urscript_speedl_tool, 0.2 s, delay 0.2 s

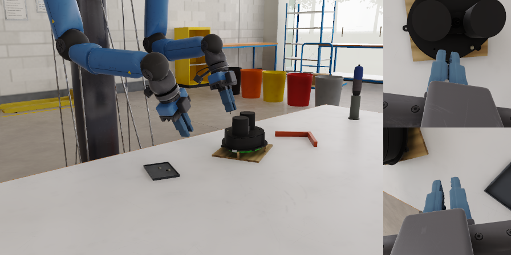R -19 280 1039, 35 87 35, -47 48 -74, 13. L 129 249 1212, 27 92 -27, -63 -4 -78, 6. Base. Camera 389, 0 25 97, 100 1 0

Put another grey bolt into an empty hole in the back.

speedl(in_tool([-0.021, 0.023, 0.002, -0.14, -0.16, -1.36]), a=5) # right
rq_move(221) # right
speedl(in_tool([-0.011, -0.016, 0.052, 0.12, 0.00, -0.18]), a=5) # left
rq_move(255) # left
set_base([0.000, 0.000, 0.00])
